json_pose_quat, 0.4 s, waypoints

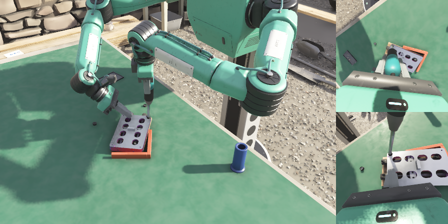R 544 14 806, -58 44 -68, 59 81 2, 0. L 505 96 959, -15 -21 -97, 53 81 -25, 33. Base. Camera 975 887 1527, -46 -66 -59, -82 57 0
{"right": {"position": [0.544, 0.014, 0.806], "rotation": [0.376, -0.279, -0.874, -0.132], "gripper": 0.000}, "left": {"position": [0.505, 0.096, 0.959], "rotation": [0.042, -0.285, -0.950, 0.121], "gripper": 0.033}, "base": [0.000, 0.000, 0.000]}

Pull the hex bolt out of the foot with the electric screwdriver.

{"right": {"position": [0.543, 0.014, 0.798], "rotation": [0.373, -0.281, -0.875, -0.127]}, "left": {"position": [0.507, 0.097, 0.965], "rotation": [0.042, -0.287, -0.951, 0.108], "gripper": 0.023}}
